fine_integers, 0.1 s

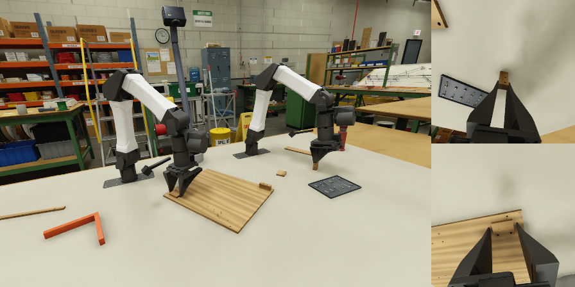R 277 -144 780, 0 0 -100, -86 -51 0, 51. L 341 436 805, 16 6 -98, -35 94 0, 18. Camera 891 -222 1161, -88 34 -33, 38 93 -5
27685,-14408,78040,27255,-15599,80,5143,34107,43623,80472,-5220,29241,508,1790

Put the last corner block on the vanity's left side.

27679,-14408,78033,27249,-15613,80,5343,34089,43589,80847,-5212,29293,478,771
